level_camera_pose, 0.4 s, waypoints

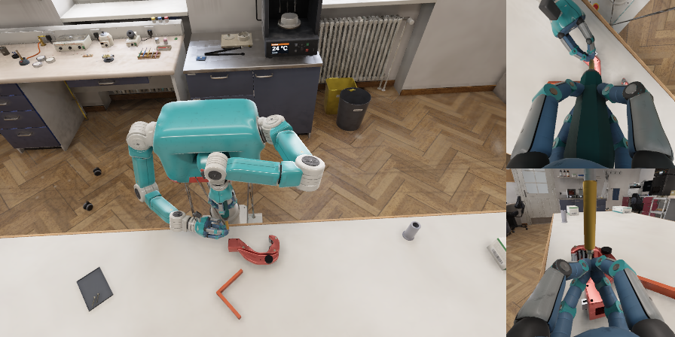R -150 1060 610, 97 0 -24, -17 71 -69, 0, tips 0 -6 123, 6 0 123, 0 6 123, -6 0 123. L -139 878 606, -1 100 0, 2 0 100, 23, tips 0 19 122, 18 0 123, 0 -17 122, -18 0 122. Base. Camera 1930, -3 74 67, 100 4 0
R462765402597500476483571431000t500500500i500500500m500500500r500500500 L465719401499600500502500600023t500500500i500500500m500500500r500500500 B500500500

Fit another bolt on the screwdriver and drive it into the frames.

R462765403597500476483571431000t500514491i480500486m500480486r520500486 L465720402499600500468500595008t501482490i473499483m503526484r527499484
